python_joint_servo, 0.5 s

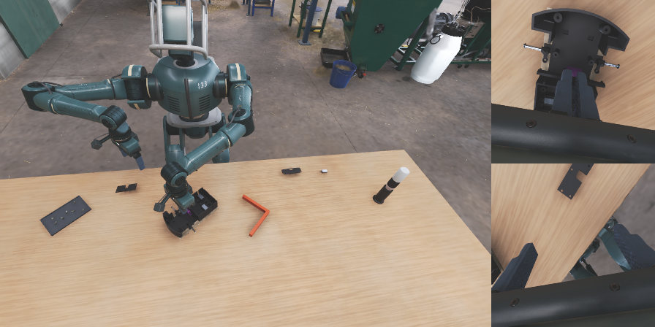R joints 115 63 -103 129 -75 90 113, 338 -230 153, 0 1 -100, -73 -68 0, 98. L joints 97 -4 -104 53 -76 82 2, 544 -46 85, 0 -1 -100, -80 -60 0, 5. Torso joints 278. Base. Camera 1005 66 863, -64 15 -75, 16 99 6
right.servo_j([2.003, 1.096, -1.797, 2.260, -1.317, 1.570, 1.965])
right.gripper.move(0.098)
left.servo_j([1.693, -0.065, -1.813, 0.928, -1.322, 1.437, 0.039])
left.gripper.move(0.005)
torso.move(0.278)
base.move(0.000, 0.000, 0.000)

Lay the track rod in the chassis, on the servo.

left.servo_j([1.667, -0.059, -1.826, 0.942, -1.340, 1.402, 0.047])
left.gripper.move(0.003)
